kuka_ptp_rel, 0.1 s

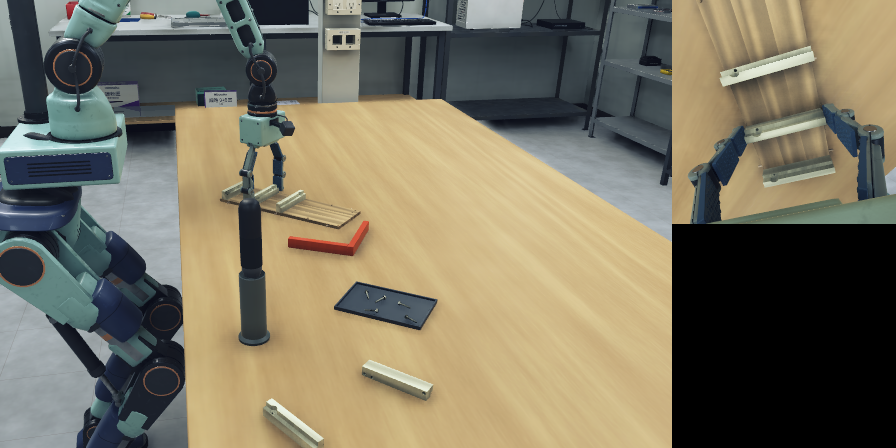R joints -2 30 -4 128 6 23 34, 400 -13 784, -1 1 -100, -67 -75 0, 104. Torso joints 305. Base. Camera 236 -1452 1330, 21 89 -40, 98 -22 2

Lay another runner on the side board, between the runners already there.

GRIP(112.3)
